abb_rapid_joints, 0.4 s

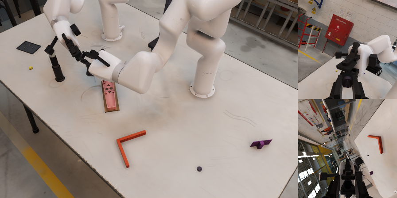R joints 47 -8 -28 137 102 52 -19, 495 -29 301, 29 93 -22, -42 -8 -90, 28. L joints 3 1 9 137 106 76 -115, 486 27 299, 17 -98 0, -89 -16 43, 19. Camera 933 750 1001, -49 -43 -76, -67 74 1
T_ROB_R: MoveAbsJ [47.0,-8.0,-28.2,137.2,102.3,52.1,-19.3], vmax, fine, tool0;
T_ROB_R: g_MoveTo 28.1;
T_ROB_L: MoveAbsJ [2.9,0.6,8.8,137.4,106.3,75.6,-114.9], vmax, fine, tool0;
T_ROB_L: g_MoveTo 18.6;

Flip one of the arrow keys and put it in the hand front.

T_ROB_R: MoveAbsJ [47.4,-7.6,-27.7,137.0,103.1,51.7,-19.6], vmax, fine, tool0;
T_ROB_L: g_MoveTo 8.9;
